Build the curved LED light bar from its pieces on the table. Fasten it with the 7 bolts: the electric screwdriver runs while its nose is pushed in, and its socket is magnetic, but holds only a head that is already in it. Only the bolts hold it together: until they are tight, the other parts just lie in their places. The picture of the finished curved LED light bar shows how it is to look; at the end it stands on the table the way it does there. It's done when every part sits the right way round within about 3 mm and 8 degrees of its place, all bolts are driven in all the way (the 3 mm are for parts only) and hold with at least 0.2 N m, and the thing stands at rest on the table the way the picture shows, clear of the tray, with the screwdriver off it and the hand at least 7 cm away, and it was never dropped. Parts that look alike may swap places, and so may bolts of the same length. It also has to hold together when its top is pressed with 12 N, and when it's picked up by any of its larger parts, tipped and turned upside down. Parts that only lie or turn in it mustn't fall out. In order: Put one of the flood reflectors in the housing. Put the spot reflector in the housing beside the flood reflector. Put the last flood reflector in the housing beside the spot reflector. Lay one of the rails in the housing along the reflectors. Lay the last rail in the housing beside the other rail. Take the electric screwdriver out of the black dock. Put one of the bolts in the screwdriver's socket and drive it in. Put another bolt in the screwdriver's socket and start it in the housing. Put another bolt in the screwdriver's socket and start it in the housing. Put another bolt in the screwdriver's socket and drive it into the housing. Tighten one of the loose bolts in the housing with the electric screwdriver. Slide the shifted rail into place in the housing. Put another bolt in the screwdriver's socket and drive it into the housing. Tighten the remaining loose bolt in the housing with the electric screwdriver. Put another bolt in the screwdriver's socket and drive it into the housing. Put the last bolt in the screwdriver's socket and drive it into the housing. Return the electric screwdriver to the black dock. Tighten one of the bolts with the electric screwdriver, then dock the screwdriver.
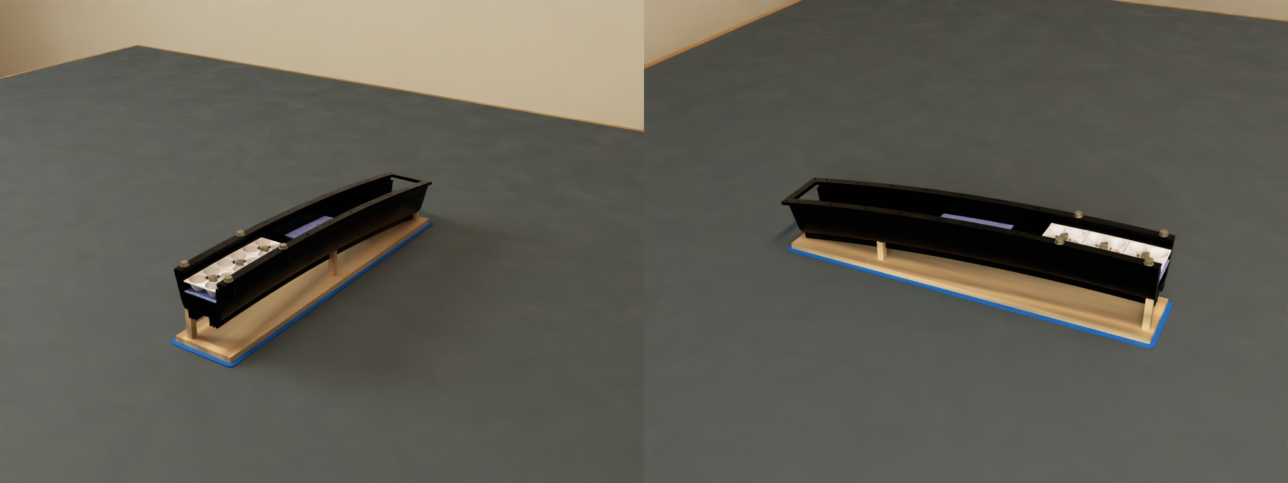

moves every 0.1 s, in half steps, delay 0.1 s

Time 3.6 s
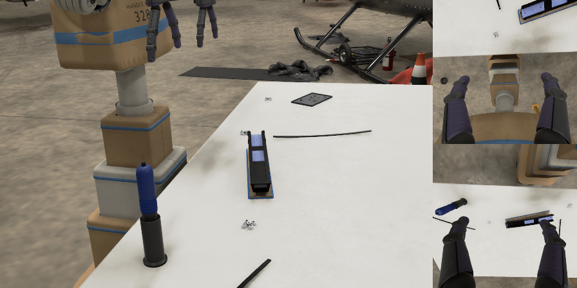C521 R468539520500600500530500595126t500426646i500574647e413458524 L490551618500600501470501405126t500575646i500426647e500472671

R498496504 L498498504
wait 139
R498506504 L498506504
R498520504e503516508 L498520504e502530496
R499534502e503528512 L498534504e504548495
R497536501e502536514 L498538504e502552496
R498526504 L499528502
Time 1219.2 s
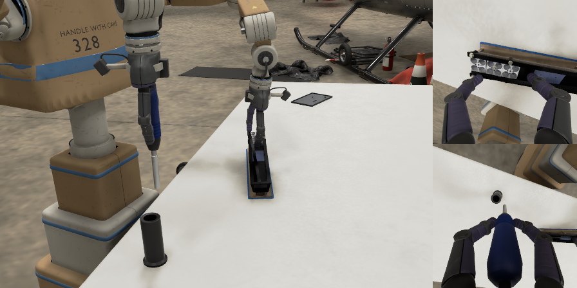C521 R465566459498600502505498600026t500478646i500521646e413481453 L518612570486598511515514402081t500549646i500452647e514515607

hold
hold
Li500501499
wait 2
Li500501500
hold
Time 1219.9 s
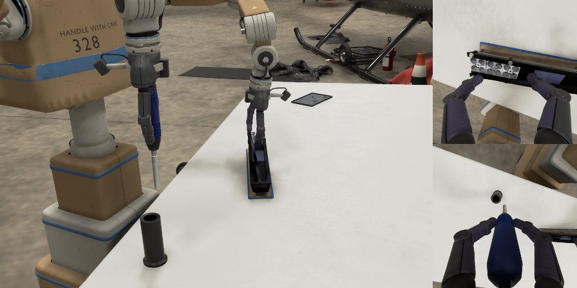C521 R465566459498600502505498600026t500478646i500521646e413481453 L519613570486598511515513402080t500549646i500452646e514515607

hold
hold
Li500501501
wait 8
L497502503497502501500
hold
hold
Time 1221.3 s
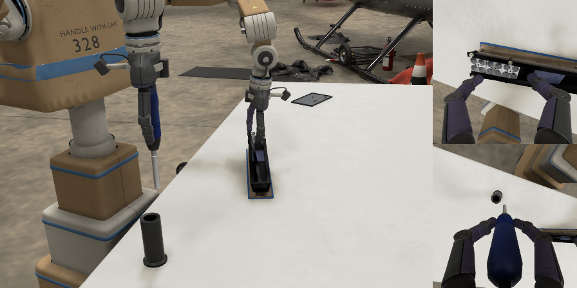C521 R465566459498600502505498600026t500478646i500521646e413481453 L518613570486598511514513402080t500549646i500452647e514515608

hold
hold
hold
hold
hold
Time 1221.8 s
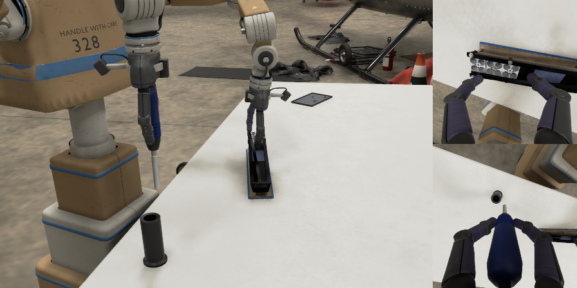C521 R465566459498600502505498600026t500478646i500521646e413481453 L518613570486598511514513402080t500549646i500452647e514515607

hold
hold
hold
hold
hold
hold
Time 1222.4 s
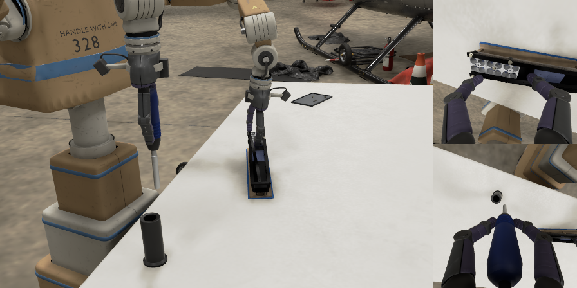C521 R465566459498600502505498600026t500478646i500521646e413481453 L518613570486598511514513402080t500549646i500452647e514515607

hold
hold
hold
hold
hold
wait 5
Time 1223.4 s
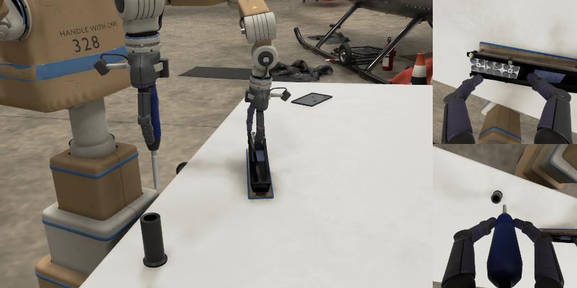C521 R465566459498600502505498600026t500478646i500521646e413481453 L518613570486598511514513402080t500549646i500452647e514515607

hold
hold
hold
hold
hold
hold
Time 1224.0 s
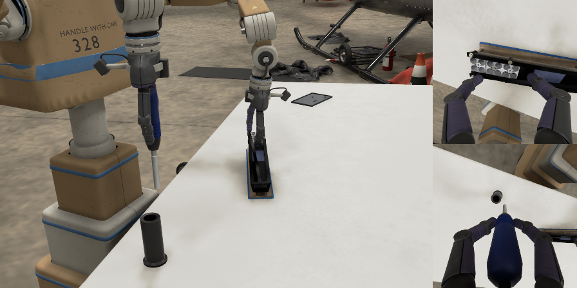C521 R465566459498600502505498600026t500478646i500521646e413481453 L518613570486598511514513402080t500549646i500452647e514515607

hold
hold
hold
hold
hold
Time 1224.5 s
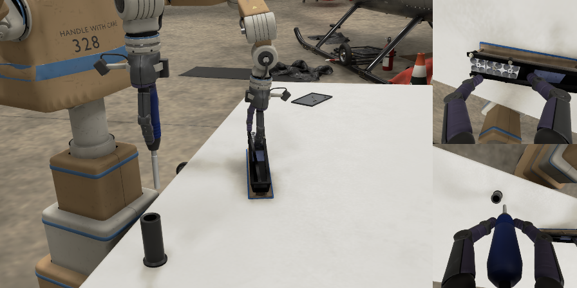C521 R465566459498600502505498600026t500478646i500521646e413481453 L518613570486598511514513402080t500549646i500452647e514515607

hold
hold
hold
hold
Li500500501
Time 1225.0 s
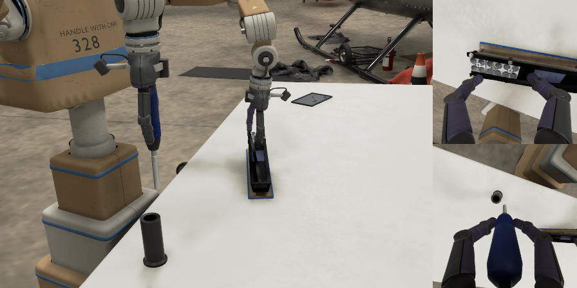C521 R465566459498600502505498600026t500478646i500521646e413481453 L518613570486598511514513402080t500549646i500452647e514515607

hold
hold
hold
Li500501500
hold
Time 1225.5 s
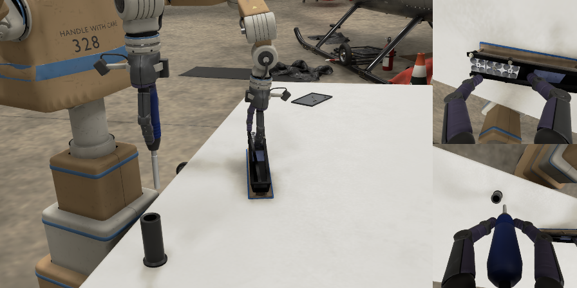C521 R465566459498600502505498600026t500478646i500521646e413481453 L518613570486598511514513402081t500549646i500451647e514515607

hold
hold
hold
hold
Li500502500
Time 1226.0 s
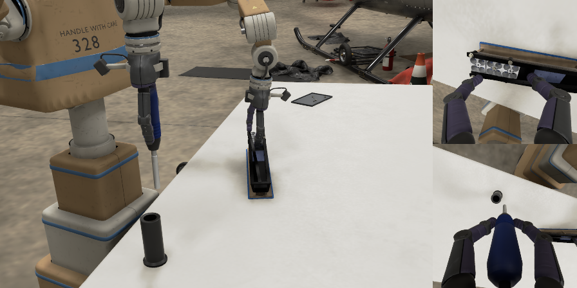C521 R465566459498600502505498600026t500478646i500521646e413481453 L518613570486598511514513402081t500549646i500451646e514515607

hold
Li500502501
hold
hold
hold
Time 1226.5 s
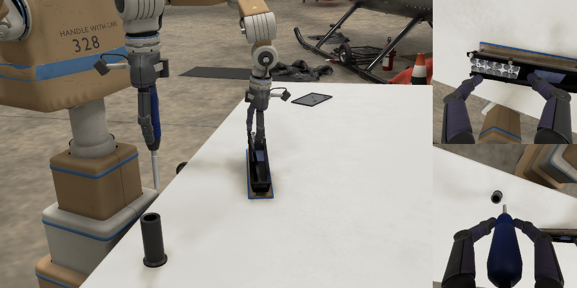C521 R465566459498600502505498600026t500478646i500521646e413481453 L518613570486598511514513402081t500549646i500451646e514515607

hold
hold
hold
Li500503500
hold
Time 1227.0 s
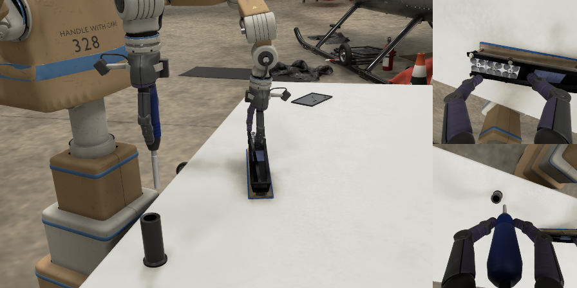C521 R465566459498600502505498600026t500478646i500521646e413481453 L518613570486598511514513402081t500549646i500452647e514515607

hold
Li500503501
hold
hold
hold
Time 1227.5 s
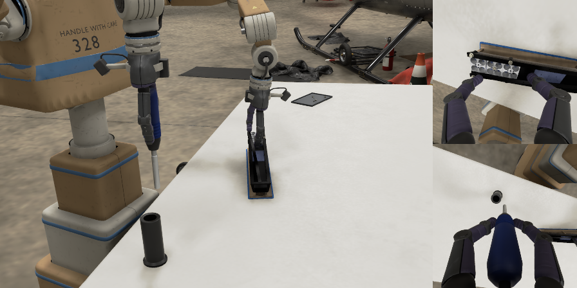C521 R465566459498600502505498600026t500478646i500521646e413481453 L518613570486598511514513402080t500549646i500452647e514515607

hold
hold
hold
hold
hold
hold
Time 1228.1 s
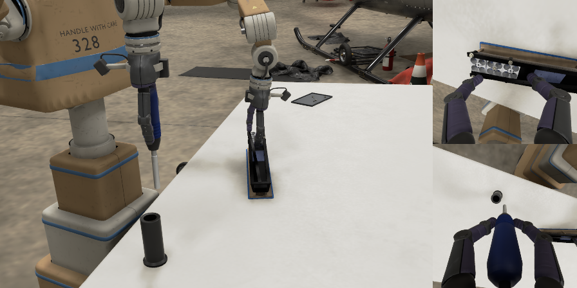C521 R465566459498600502505498600026t500478646i500521646e413481453 L518613570486598511514513402080t500549646i500452647e514515607

hold
hold
hold
hold
hold
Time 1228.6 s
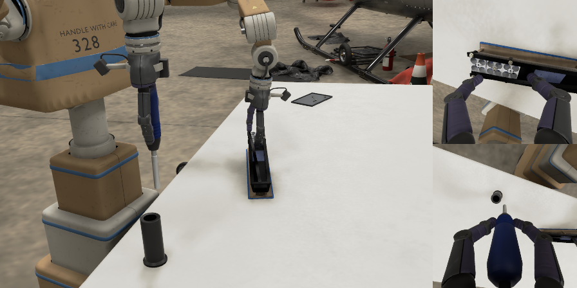C521 R465566459498600502505498600026t500478646i500521646e413481453 L518613570486598511514513402080t500549646i500452647e514515607

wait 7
Li500504500
hold
hold
hold
hold
hold
hold
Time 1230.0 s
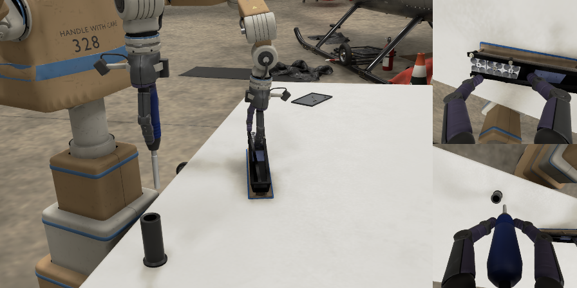C521 R465566459498600502505498600026t500478646i500521646e413481453 L518613570486598511514513402080t500549646i500452646e514515607

hold
Li500503501
hold
hold
hold
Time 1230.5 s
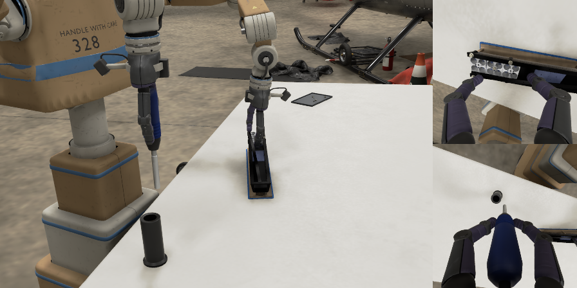C521 R465566459498600502505498600026t500478646i500521646e413481453 L518613570486598511514513402080t500549646i500452647e514515607

hold
hold
hold
hold
hold
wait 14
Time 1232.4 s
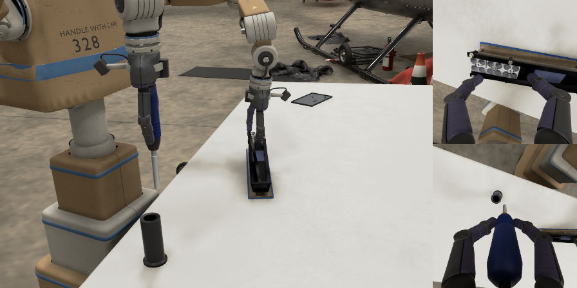C521 R465566459498600502505498600026t500478646i500521646e413481453 L518613570486598511514513402080t500549646i500452647e514515607

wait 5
L497500501500498500500
L498500499502498501500
L497502501502498501500
Li500502500
L495500502500498500500
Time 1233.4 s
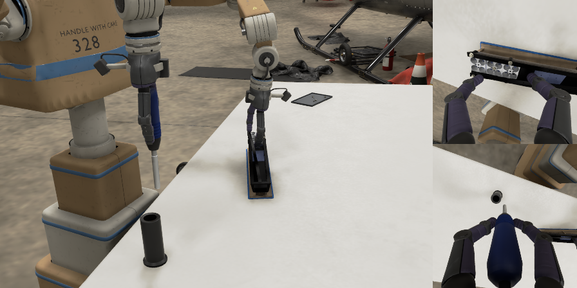C521 R465566459498600502505498600026t500478646i500521646e413481453 L519613570485598513515515402080t500549646i500452647e514516606

hold
L497500501
hold
hold
Li500501500
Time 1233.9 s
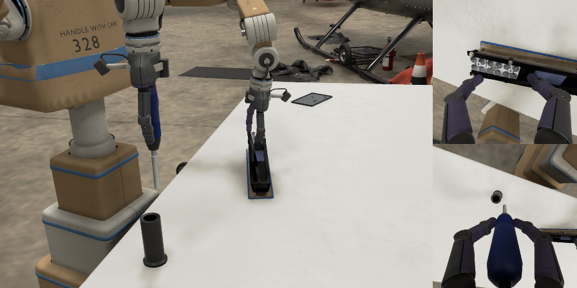C521 R465566459498600502505498600026t500478646i500521646e413481453 L518613570485598513516516403080t500549646i500453647e514516605

hold
hold
hold
hold
hold
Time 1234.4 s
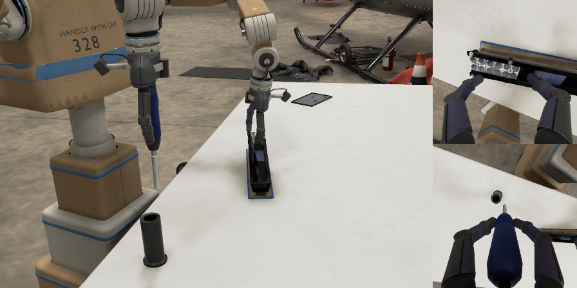C521 R465566459498600502505498600026t500478646i500521646e413481453 L518613570485598513516516403080t500549646i500452646e514516605

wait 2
Li500501500
L497500503
L497500503499500497500
L497500503499502497500i500500501
L497498503498502499500
L497498503497502501500
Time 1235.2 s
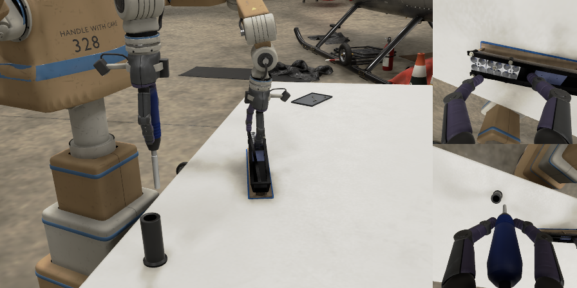C521 R465566459498600502505498600026t500478646i500521646e413481453 L518613570486598514516516403080t500549646i500452646e514516605

hold
L497500501497502501500
hold
L497498501496502498500
L495498502496502498500
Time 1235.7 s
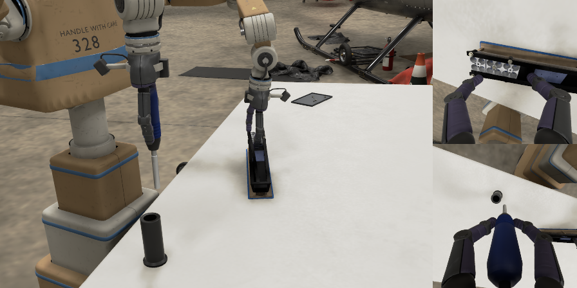C521 R465566459498600502505498600026t500478646i500521646e413481453 L518613570486598513514515402080t500549646i500452647e514515606

Li500501500
L497500503497502501500
L497500501496502500500
hold
L497498503i500502500
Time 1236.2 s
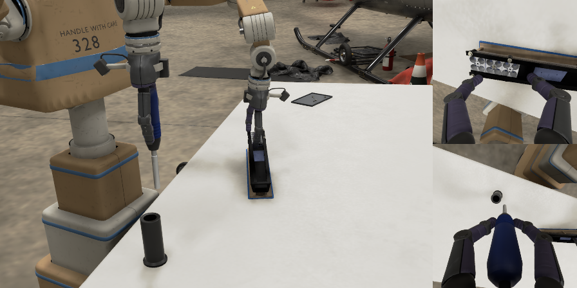C521 R465566459498600502505498600026t500478646i500521646e413481453 L517613570486598512512513402081t500549646i500451647e514515607

L497500503498502499500
hold
L497500501496502500500
L497500501496502500500
Li500503501
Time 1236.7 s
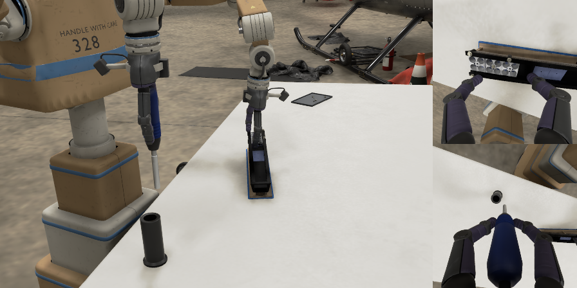C521 R465566459498600502505498600026t500478646i500521646e413481453 L517612570487599511511512401081t500549646i500451646e514515608

L497500503497502501500
hold
Li500503501
hold
hold
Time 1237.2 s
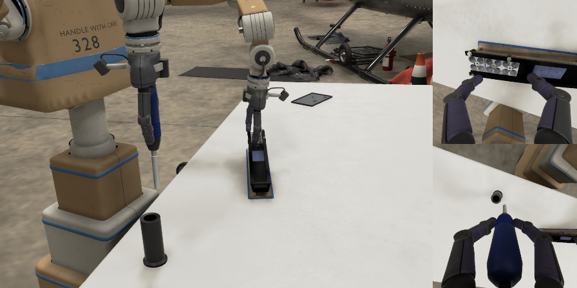C521 R465566459498600502505498600026t500478646i500521646e413481453 L517612570486599510510512401081t500549646i500451646e515515608

Li500503500
hold
hold
hold
Li500504501
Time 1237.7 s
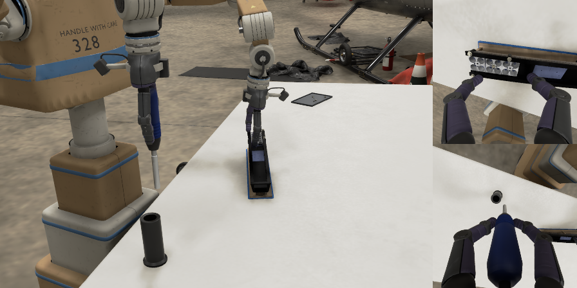C521 R465566459498600502505498600026t500478646i500521646e413481453 L517612570486599510510512401080t500549646i500452646e515515609

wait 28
Li500505501
hold
hold
hold
hold
hold
hold
hold
hold
hold
Li500504500
hold
hold
hold
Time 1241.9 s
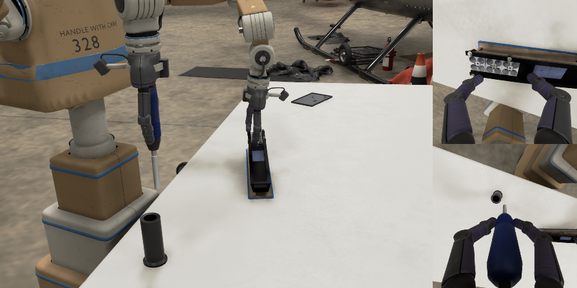C521 R465566459498600502505498600026t500478646i500521646e413481453 L517612570486599510510512401080t500549646i500452646e515515608

hold
hold
hold
hold
hold
hold
hold
hold
Li500503501
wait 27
Li500503500
hold
hold
hold
hold
hold
hold
hold
Li500503501
hold
hold
hold
hold
hold
hold
hold
hold
hold
hold
hold
hold
hold
hold
hold
hold
Li500502501
hold
hold
L499500502496500498500
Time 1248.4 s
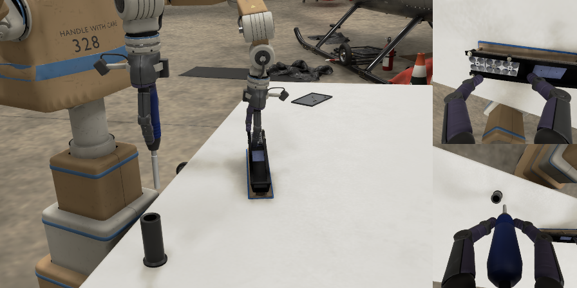C521 R465566459498600502505498600026t500478646i500521646e413481453 L517612570486599510510512401080t500549646i500452647e515515608

L499500502496498498500
hold
L499500502498498499500
L499498502498498499500i500503500
L499496502
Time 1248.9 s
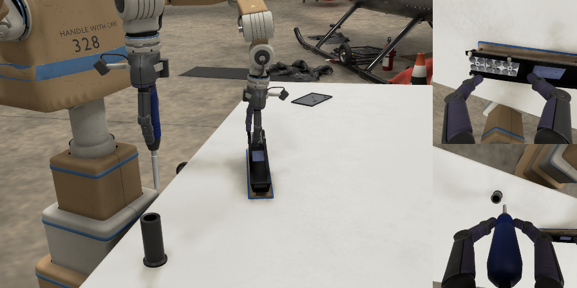C521 R465566459498600502505498600026t500478646i500521646e413481453 L517612570487599510511511401080t500549646i500452647e515515609

L499494502497498501500
L497492501
L497490501i500499500
L497488501i500498500
L499486502
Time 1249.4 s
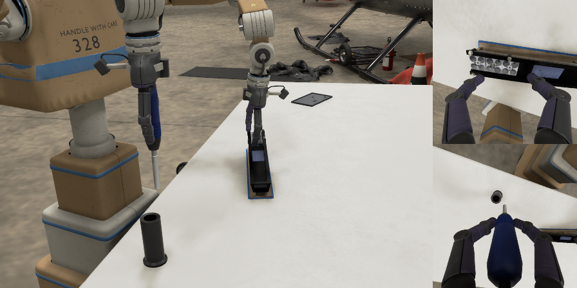C521 R465566459498600502505498600026t500478646i500521646e413481453 L517611570486599509512510401078t500549646i500454647e515514610

L499484502
L497484503
L497482501499502497500t500499500
L497472497495506496500
L497460492494510493500t500498500i500501499
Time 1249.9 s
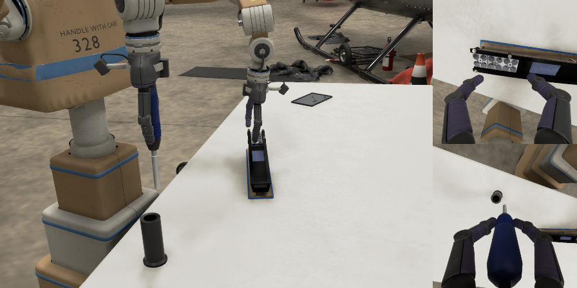C521 R465566459498600502505498600026t500478646i500521646e413481453 L517608570487599508512510401079t500549646i500453647e515512611

L497462477494512493500t500496501i500505500
L498472462494510493500t500491500i500513499
L496480450494510493500t500485499i500522498
L497482444493512492500t500501500i500499500
L498482446493512492500t500506500
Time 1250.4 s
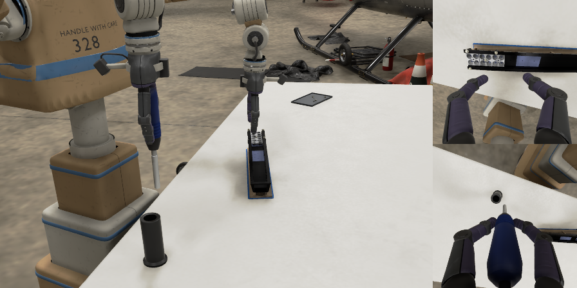C521 R465566459498600502505498600026t500478646i500521646e413481453 L517600562494600504503504400056t500538646i500465646e514507608

L498482451493510492500t500502500i500494501
L497486463494508493500t500502500i500495500
L496490476t500501500
L496494489499502497500i500497500
L498496499
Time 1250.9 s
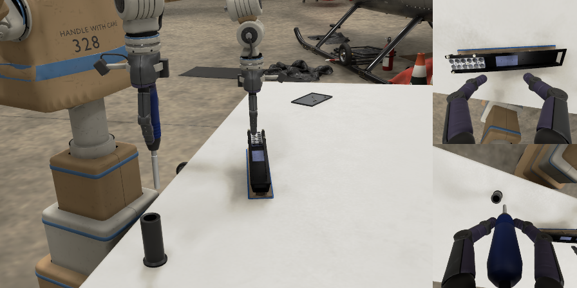C521 R465566459498600502505498600026t500478646i500521646e413481453 L517597550500600500495500400068t500543646i500458647e511505601

hold
hold
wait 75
Lt500504501i500497501
Lt500513503i500487502
Lt500520502i500477501
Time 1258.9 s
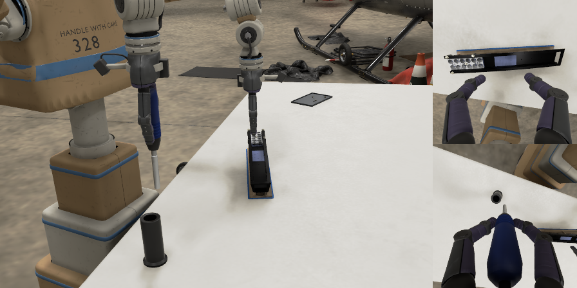C521 R465566459498600502505498600026t500478646i500521646e413481453 L517597550500600500495500400074t500546647i500455647e511505600

Lt500522500i500474499
Lt500517498i500482498
Lt500510498
Lt500505498i500497499
Lt500502499
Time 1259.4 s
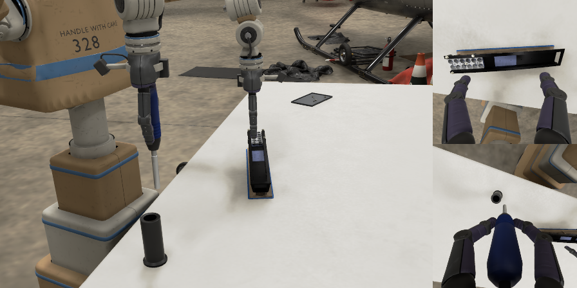C521 R465566459498600502505498600026t500478646i500521646e413481453 L517597550500600500495500400126t500573647i500427647e511505600

hold
hold
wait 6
R502496505 Lt500499500i500501500
R520496518498498499500 L502498510500490500500t500495502i500507503
R543494531 L510498518500478500500t500490503i500514504
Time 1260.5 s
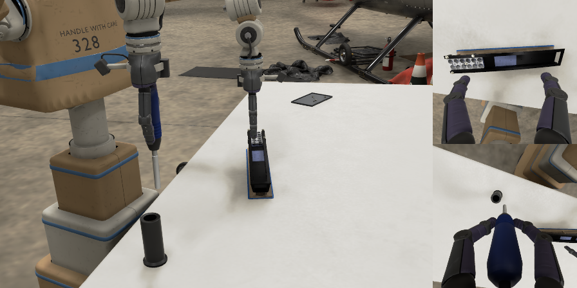C521 R466566460498600502505498600026t500478646i500521646e413481453 L517597550500600500495500400126t500574646i500427647e511505600

R554494540498496499500 L518498532500456500500t500485504i500522505
R556492541496496498500 L524498544500438500500t500488503i500519504e511502534
R556492541 L528498554500426500500t500489501i500517501
R551490538497498497500 L532498556500422500500t500495500i500508500e511502544
R530492525e531504534 L532500556500420500500t500494499i500508499
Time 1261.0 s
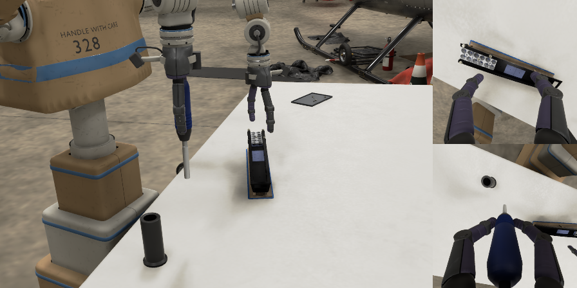C521 R480565469498600500502500600026t500478646i500521646e426482464 L524597560500600500543500410085t500555650i500453652e514506608

L533500557500418500500t500495498i500505498
L533498557500418500500t500491498i500509497e506498540
R496500500 L529502557502420501500t500492497i500507496
L529498557500418500500t500483496i500517494
L529498557500418500500i500512496
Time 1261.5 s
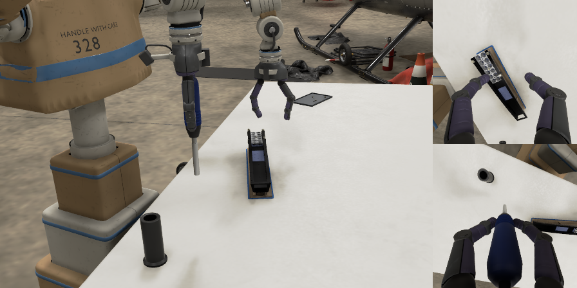C521 R483565471500600499501501600026t500478646i500521646e429483468 L533598574500600500592500461061t500543647i500465648e516506621

L529500557500418500500t500487497i500513496e501500531
L530498555502420501500t500495498i500504498
L531496552500420500500t500496498i500504497
L531498552500420500500t500500499i500499499
L531496552501422498500t500498498i500501498e497504521
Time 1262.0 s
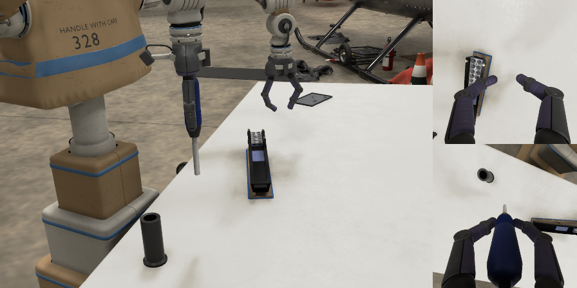C521 R483565471500600499501501600026t500478646i500521646e429482468 L541598589499600499594501534032t500528643i500479642e516507631

L528498550503428499500t500500498i500498498e496494514
Re503506508 L518496537502446501500t500499498i500501498
L510494522500466500500t500498498i500503498
L503494508501484498500t500497498i500503498
L498500504
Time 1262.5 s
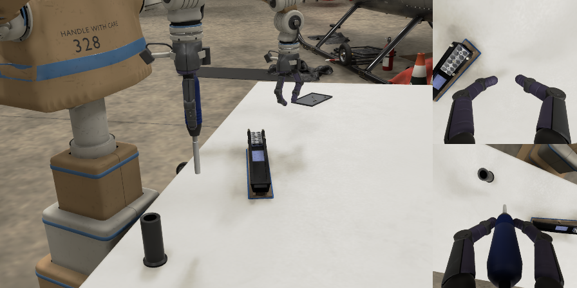C521 R483564471500600499501501600026t500478646i500521646e429482468 L547598599499600500567501574029t500526640i500481640e516506637

Lt500509500i500496491
L496496500500500500500t500500493i500494493
L496496500t500497491i500496494
Lt500493492i500498498
Lt500496495
